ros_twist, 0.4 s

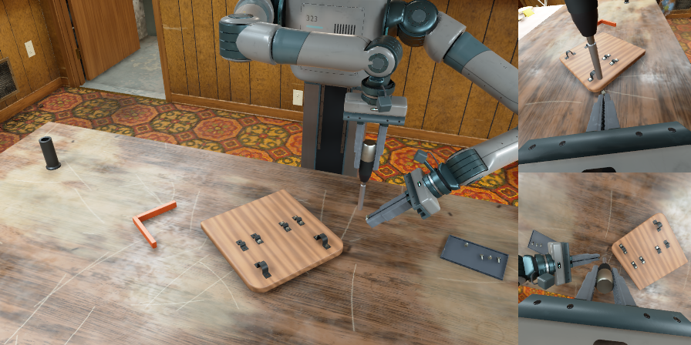R 554 191 257, -1 0 -100, 12 -99 0, 31. L 541 226 79, 18 -72 -67, -97 -25 1, 3. Base. Camera 1486 259 857, -77 -28 -57, -33 94 -1

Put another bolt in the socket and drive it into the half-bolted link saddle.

right_twist: {linear: {x: -0.005, y: 0.016, z: -0.014}, angular: {x: 0.00, y: 0.00, z: 0.00}}
right_gripper: {position: 0.022}
left_twist: {linear: {x: 0.000, y: 0.000, z: 0.000}, angular: {x: 0.00, y: 0.00, z: 0.00}}
left_gripper: {position: 0.000}
cmd_vel: {linear: {x: 0.000, y: 0.000}, angular: {z: 0.000}}
